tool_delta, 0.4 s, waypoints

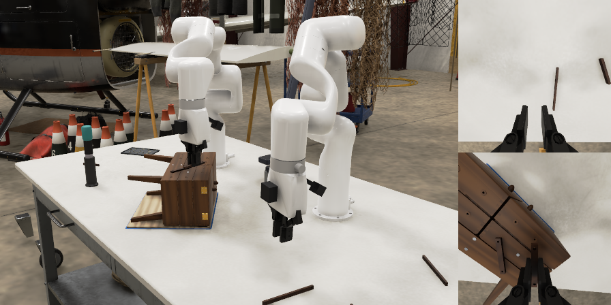R -111 430 1461, 0 100 0, 67 0 -74, 8. L 114 492 1082, -5 100 6, 49 8 -87, 20. Camera 635, 0 27 96, 100 2 0

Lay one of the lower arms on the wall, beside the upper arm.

R500500500500500500492 L496553540491500502500
